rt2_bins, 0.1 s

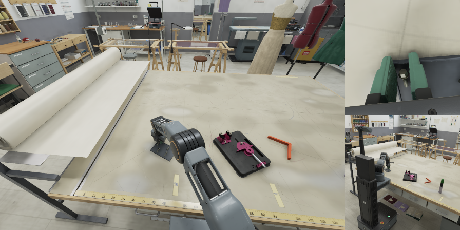R 609 308 783, 16 2 -99, -42 -90 -9, 19. Base. Camera 24 174 1502, 76 7 -64, 9 -100 0

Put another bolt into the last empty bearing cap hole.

0 128 128 128 128 128 128 235 128 128 128
